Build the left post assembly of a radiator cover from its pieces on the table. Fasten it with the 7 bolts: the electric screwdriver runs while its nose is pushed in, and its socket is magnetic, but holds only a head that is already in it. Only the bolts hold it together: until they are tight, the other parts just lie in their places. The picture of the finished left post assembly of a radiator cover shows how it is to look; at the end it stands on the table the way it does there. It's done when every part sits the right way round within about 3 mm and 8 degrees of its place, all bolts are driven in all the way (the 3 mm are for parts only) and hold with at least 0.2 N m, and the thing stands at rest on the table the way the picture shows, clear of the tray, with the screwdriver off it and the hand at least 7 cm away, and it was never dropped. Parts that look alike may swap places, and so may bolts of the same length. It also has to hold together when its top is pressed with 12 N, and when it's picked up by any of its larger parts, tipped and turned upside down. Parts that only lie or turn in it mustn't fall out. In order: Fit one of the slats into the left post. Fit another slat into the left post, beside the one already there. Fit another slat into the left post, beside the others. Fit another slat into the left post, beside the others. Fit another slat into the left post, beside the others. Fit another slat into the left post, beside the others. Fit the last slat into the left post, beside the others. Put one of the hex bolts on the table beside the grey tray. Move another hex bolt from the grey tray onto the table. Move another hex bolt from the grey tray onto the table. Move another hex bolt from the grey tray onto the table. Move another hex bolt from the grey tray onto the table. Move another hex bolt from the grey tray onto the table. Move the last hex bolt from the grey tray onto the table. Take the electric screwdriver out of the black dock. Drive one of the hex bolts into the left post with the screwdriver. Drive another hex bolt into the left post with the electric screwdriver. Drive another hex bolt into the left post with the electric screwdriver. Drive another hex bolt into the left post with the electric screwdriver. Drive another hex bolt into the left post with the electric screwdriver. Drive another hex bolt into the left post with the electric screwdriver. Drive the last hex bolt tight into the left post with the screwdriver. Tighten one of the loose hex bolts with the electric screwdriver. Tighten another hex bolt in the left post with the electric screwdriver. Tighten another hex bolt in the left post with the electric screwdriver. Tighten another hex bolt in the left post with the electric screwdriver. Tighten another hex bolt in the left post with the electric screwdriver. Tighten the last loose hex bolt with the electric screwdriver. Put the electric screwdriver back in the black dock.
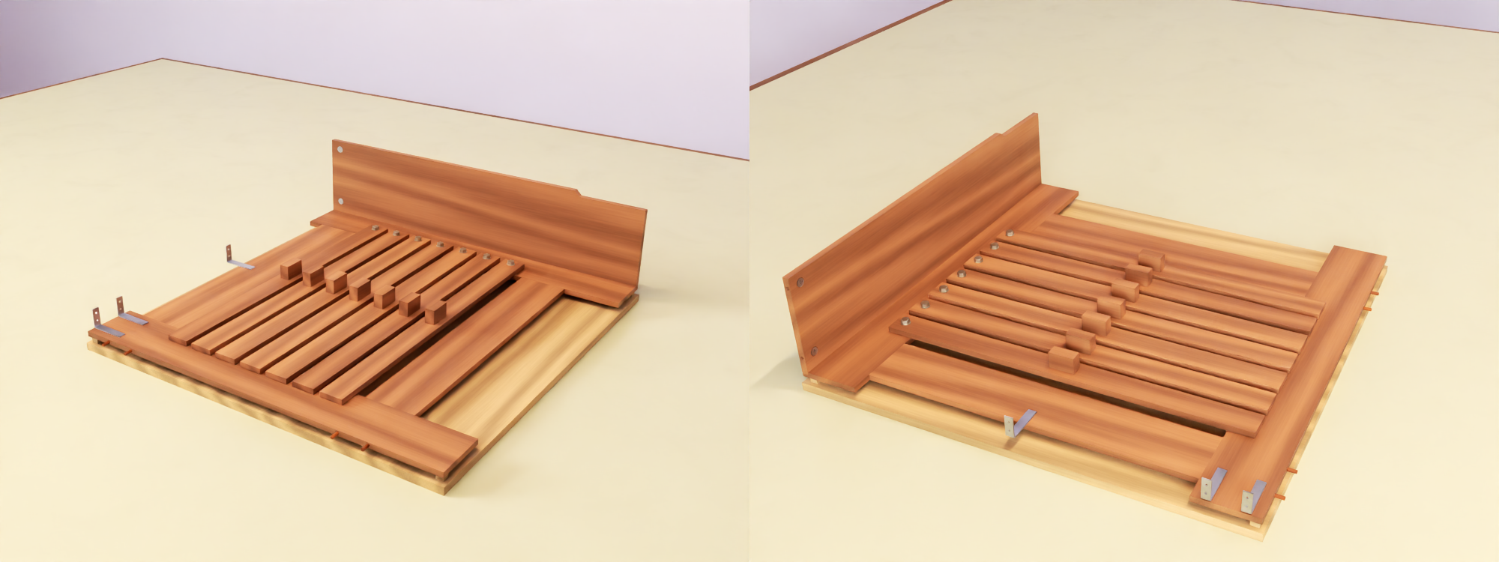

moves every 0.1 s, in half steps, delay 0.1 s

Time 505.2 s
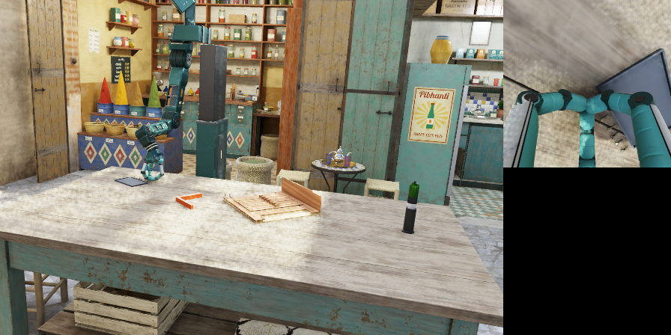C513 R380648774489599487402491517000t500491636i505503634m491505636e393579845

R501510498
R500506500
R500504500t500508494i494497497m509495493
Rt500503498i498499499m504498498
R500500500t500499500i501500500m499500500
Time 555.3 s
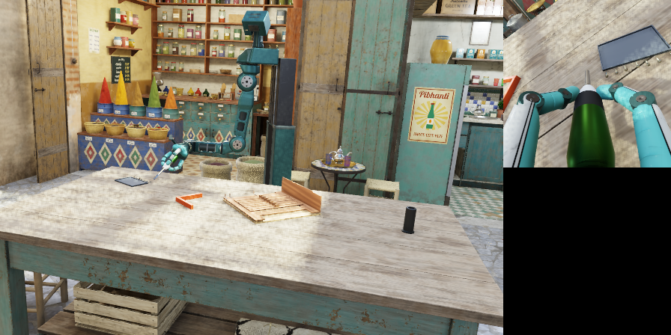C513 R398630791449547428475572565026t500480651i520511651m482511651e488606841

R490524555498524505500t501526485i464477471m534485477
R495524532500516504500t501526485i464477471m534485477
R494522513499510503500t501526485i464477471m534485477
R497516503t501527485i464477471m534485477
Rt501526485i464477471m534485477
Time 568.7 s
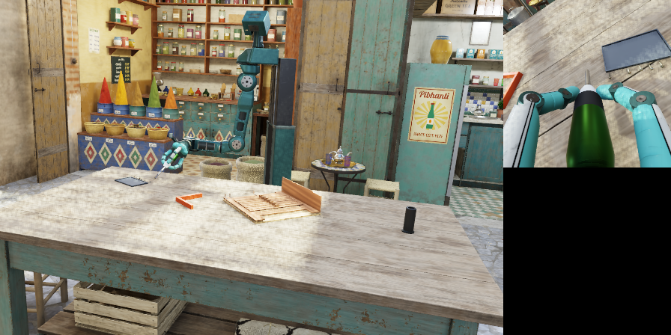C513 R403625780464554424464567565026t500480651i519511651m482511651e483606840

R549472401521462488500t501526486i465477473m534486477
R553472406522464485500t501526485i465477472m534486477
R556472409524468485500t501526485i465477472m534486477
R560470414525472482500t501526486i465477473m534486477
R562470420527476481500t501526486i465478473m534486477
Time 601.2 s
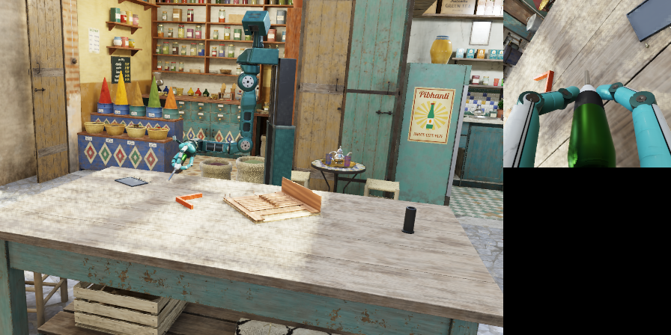C513 R412626782463549421499585553025t500481651i519511651m482511651e500607841

R466524559493540505500t502523488i465478473m535491478
R472526551497532503500t502523488i465478473m535491478
R480526537499524503500t502523488i465478473m535491478
R488526519501514502500t502523488i465478473m535491478
R496520506500508500500t502523488i465478473m535491478
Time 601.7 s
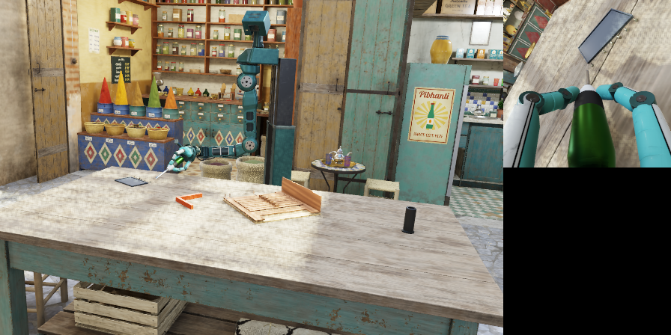C513 R403633796439544434511587547025t500481651i519511651m482511651e504606841

R498508501t502523488i465478473m535491478
Rt502523488i465478473m535491478
Rt502523488i465478473m535491478
Rt502523488i465478473m535491478
Rt502523488i465478473m535491478
Rt502523488i465478473m535491478
Rt502523488i465478473m535491478
Rt502523488i465478473m535491478
Rt502523488i465478473m535491478
Rt502523488i465478473m535491478
Rt502523488i465478473m535491478
Rt502523488i464478473m535491478
Rt502523488i464478473m535491478
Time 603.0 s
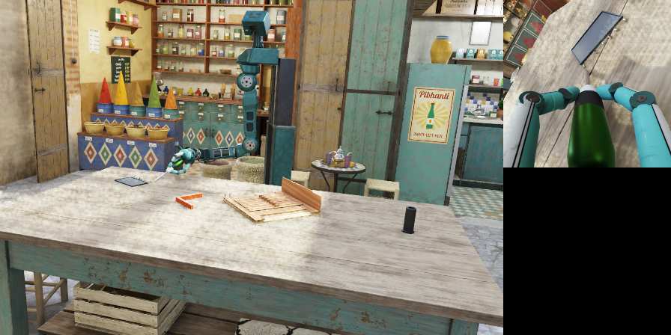C513 R403635796438544435512587547025t500481651i519511651m482511651e504606841

Rt502523488i465478473m535491478
Rt502523488i465479474m535491478
Rt502523488i465479474m535491478
Rt502523488i465479473m535491478
Rt502523488i465478473m535491478
Rt502523488i465478473m535491478
Rt502523488i465479473m535491478
Rt502523488i465479473m535491478
Rt502523488i465479473m535491478
Rt502523488i465479473m535491478
Rt502523488i465479473m535491478
Rt502523488i465479473m535491478
Rt502523488i465479473m535491478
Rt502523488i465479473m535491478
Rt502523488i465479473m535491478
Rt502523488i465479473m535491478
Rt502523488i465479473m535491478
Rt502523488i465479473m535491478
Rt502523488i465479473m535491478
R500500500t502523488i465479473m535491478
R493502494500498500500t502523488i465479473m535492478
R490502489t502523488i465479473m535492478
R488500490t502523488i465479473m535492478
R488500492501498502500t502523488i465479473m535492478
R490500491t502523488i465479473m535492478
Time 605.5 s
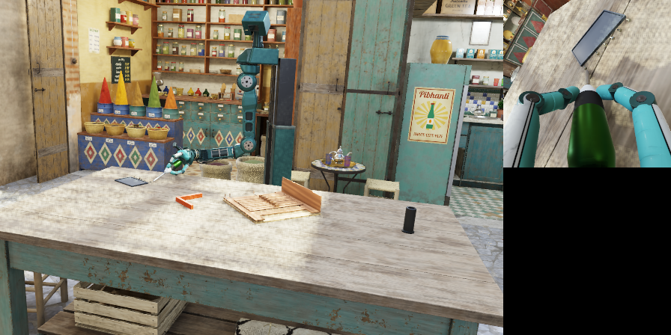C513 R400636794438544434511587548025t500481651i519511651m482511651e501606841

R492502490t502523488i465479473m535492478
R493502494t502523488i465479473m535492478
R495498498t502523488i465479473m535492478
R497498499t502523488i465479473m535492478
R497498497t502523488i465479473m535492478
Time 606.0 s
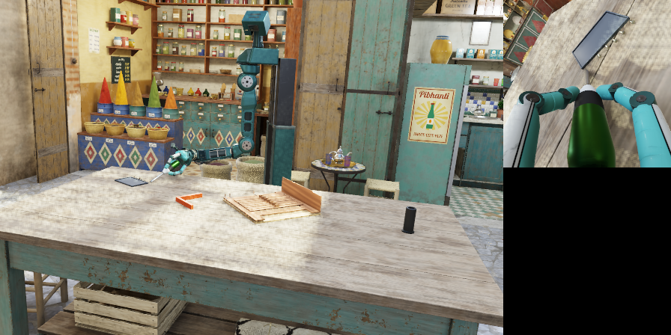C513 R398636793438543434511587548025t500481651i519511651m482511651e499607841

R496498495t502523488i465479473m535492478
R496498495t502523488i465479473m535492478
R497500497t502523488i465479473m535492478
R497500497t502523488i465479473m535492478
R497500497t502523488i465479473m535492478
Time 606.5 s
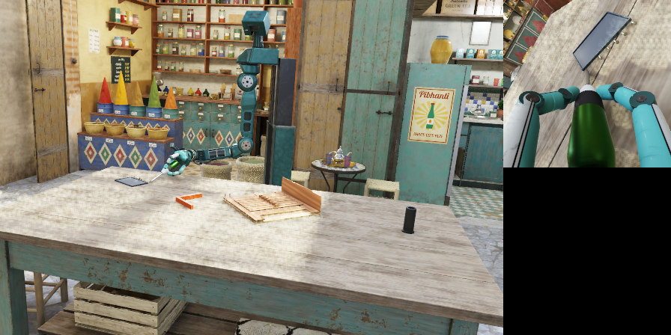C513 R397637791438543434511587548025t500481651i519511651m482511651e497607841

R497498497499502496500t502523488i465479473m535492478
R497498497492504490500t502523488i465479473m535492478
R497498497489508487500t502523488i465479473m535492478
R497498497489508487500t502523488i465479473m535492478
R499498496496504495500t502523488m535492478
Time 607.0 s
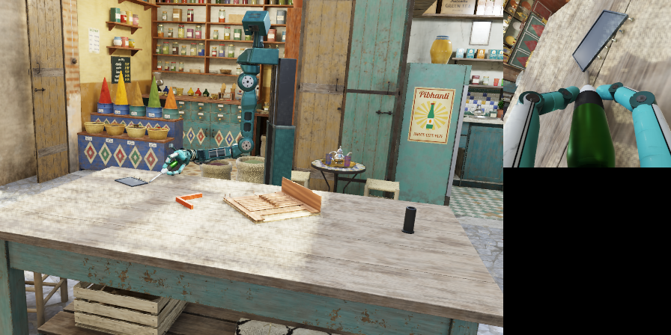C513 R397636791439544434520589541025t500481651i519511651m482511651e498607841

R499498496507496508500t502523488i465479474m535492478
R499498496515488518500t502523488i465479474m535492478
R499496498521484522500t502523488i465479473m535492478
R499496498518486521500t502523488i465479473m535492478
R499498498508494510500t502523488i465479473m535492478
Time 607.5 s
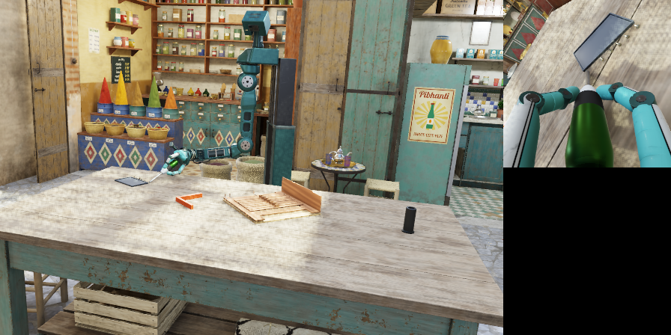C513 R397636791439544435504585553025t500481651i519511651m482511651e496607841

R499500498497502497500t502523488i465479473m535492478
R500500500490506489500t502523488i465479473m535492478
R498500501489508487500t502523488i465479473m535492478
Rt502523488i465479473m535492478
R503498503t502523488i465479473m535492478
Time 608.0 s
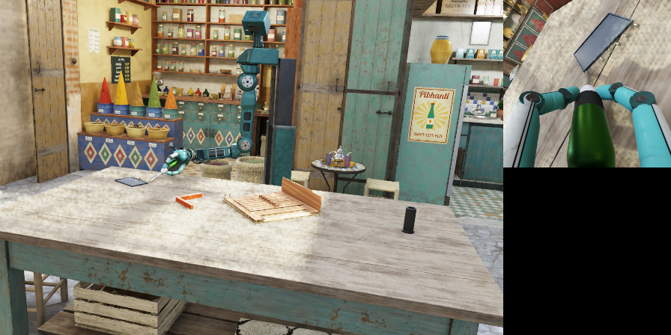C513 R396636791439544434511587548025t500481651i519511651m482511651e497607841

R507496506t502523488i465479473m535492478
R512496510t502523488i465479473m535492478
R517496517t502523488i465479473m535492478
R520496518t502523488i465479473m535492478
R516498515t502523488i465479473m535492478
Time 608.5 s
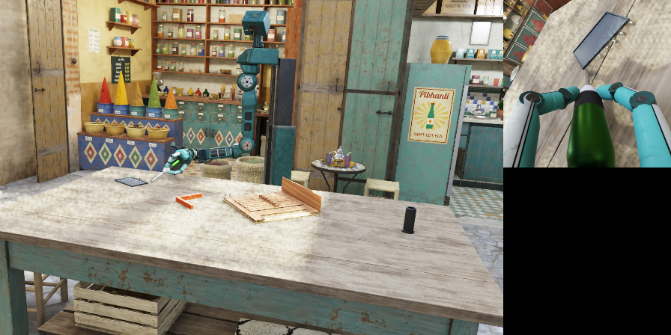C513 R400635794439544434511587548025t500481651i519511651m482511651e501606841

R510500511t502523488i465479473m535492478
Rt502523488i465479473m535492478
R501498502t502523488i465479473m535492478
Rt502523488i465479473m535492479
Rt502523488i465479473m535492479
Rt502523488m535492479
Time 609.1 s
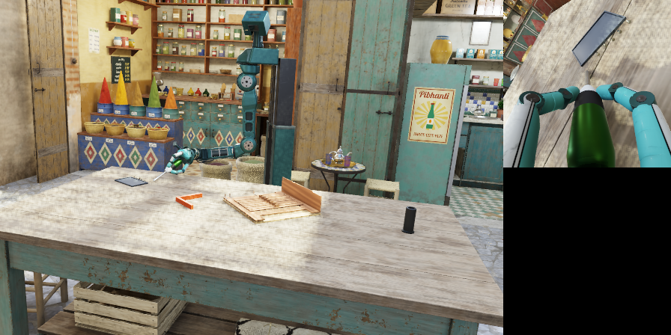C513 R401635795439544434511587548025t500481651i519511651m482511651e502606841

Rt502523488m535492479
Rt502523488m535492479
Rt502522488m535492479
Rt502522488m535492479
Rt502523488m535492479
Rt502523488i464479473m535492479
Rt502522488m535492479
Rt502522488i465479473m535492479
Rt502523488m535492478
Rt502523488m535492479
Rt502522488m535492479
Rt502522488m535492479
Rt502522488m535492479
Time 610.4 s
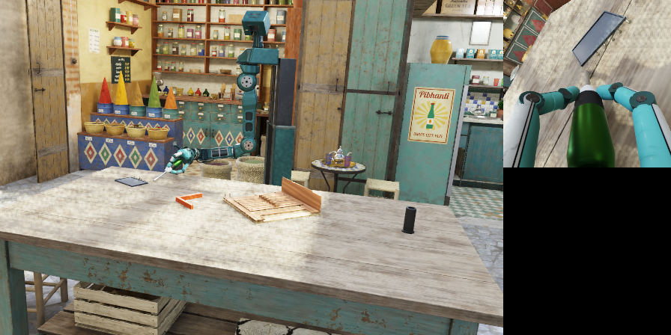C513 R401635795439544434511587548025t500481651i519511651m482511651e502606841

Rt502522488i464479473m535492479
Rt502522488m535492479
Rt502522488m535492479
Rt502522488i465479473m535492479
Rt502522488m535492479
Rt502522488m535492479
Rt502522488m535492479
Rt502522488m535492479
Rt502522488i464479473m535492479
Rt502522488m535492479
Rt502522488m535492479
Rt502522488m535493479
Rt502522488m535493479
Rt502522488m535493479
Rt502522488m535493479
Rt502522488m535493479
Rt502522488m535493479
Rt502522488m535493479
Rt502522488m535493479
Rt502522488m535493479
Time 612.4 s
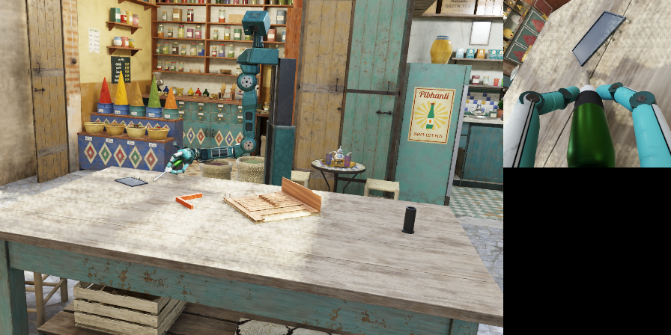C513 R401635795439544434511587548025t500481651i519511651m482511651e502606841

Rt502522488m535493479
Rt502522488m535493479
Rt502522488m535493479
Rt502522488m535493479
Rt502522488m535493479
Rt502522488m535493479
Rt502522488m535493479
Rt502522488m535493479
Rt502522488m535493479
Rt502522488m535493479
Rt502522488m535493479
Rt502522488m535493479
Rt502522488m535493479
R502496499t502522488m535493479
R503482497500496500500t502522488m535493479
R506470487502492499500t502522488m535493479
R508466463504482499500t502522488m535493479
R512470436507472495500t502522488m535493479
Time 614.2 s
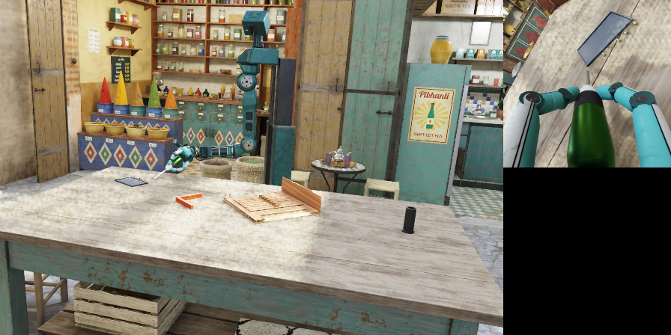C513 R402631791444545431508586550025t500481651i519511651m481511651e501606841

R518470417511464494500t502522488m535493479
R527472405513458495500t502522488m535493479
R533474400513458495500t502522488m535493479
R538476401515458494500t502522488m535493479
R544478407516458496500t502522488m535493479
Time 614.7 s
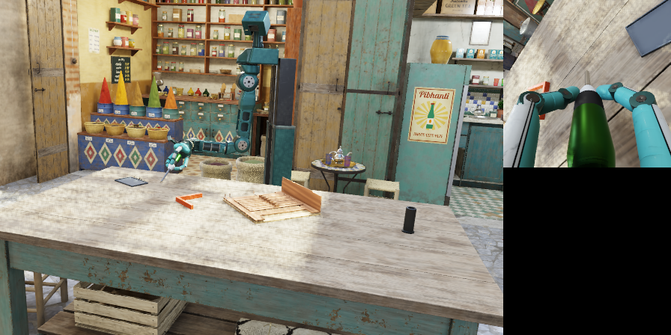C513 R409625769470555422494580559025t500481651i519511651m481511651e491607840

R549480414516460498500t502522488m535493479
R556478422515464499500t502522488m535493479
R561472424515466499500t502522488m535493479
R561466424515466501500t502522488m535493479
R561462424514466503500t502522488m535493479
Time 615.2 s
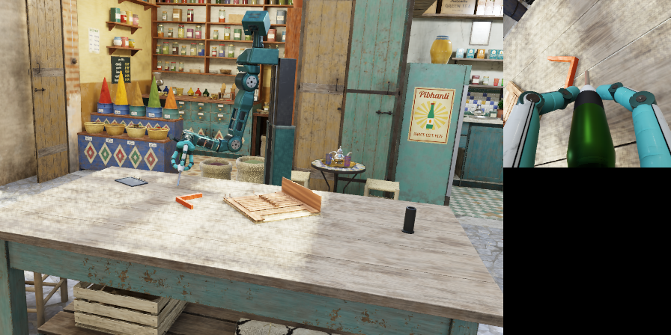C513 R425619746498567426473571565025t500481651i519511651m482511651e479605833

R568468426514466503500t502522488m535493479
R576474429517468505500t502522488m535493479
R581476436519470506500t502522488m535493479
R585474443520472508500t502522488m535493479
R587476447522476509500t502522488m535493479
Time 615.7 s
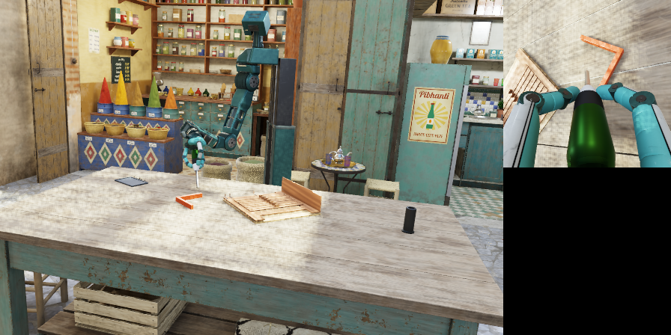C513 R448612726516580442449557565025t500481651i519511651m482511651e472599816

R588478450523478511500t502522488m535493479
R594480455523480511500t502522488m535493479
R598484459523482511500t502522488m535493479
R601484467521484511500t502522488m535493479
R602484475521486511500t502522488m535493479
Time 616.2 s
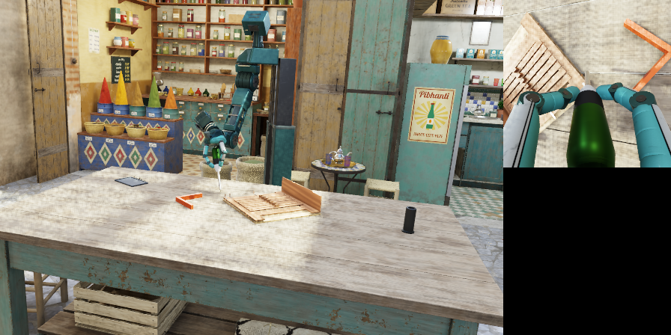C513 R470608715516591462434538564025t500481651i519511651m482511651e475594802

R604484483519488512500t502522488m535493479
R605486491517488511500t502522488m535493479
R605488495515488507500t502522488m535493479
R604490500514488508500t502522488m535493479
R604488511514488508500t502522488m535493479
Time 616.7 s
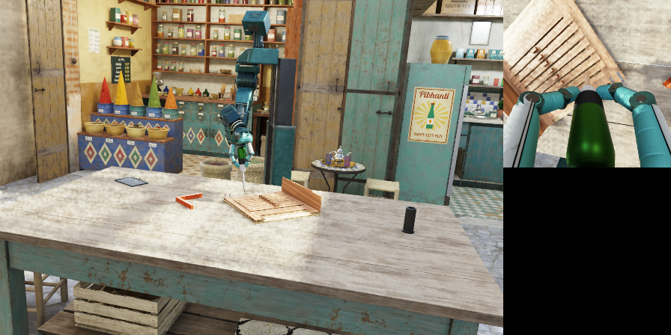C513 R502605712509598481423519561025t500481651i519511651m482511651e489589789

R602486518513490506500t502522488m535493479
R605490523511490507500t502522488m535493479
R608492528511488507500t502522488m535493479
R606496533511488507500t502522488m535493479
R600498533509490507500t502522488m535493479
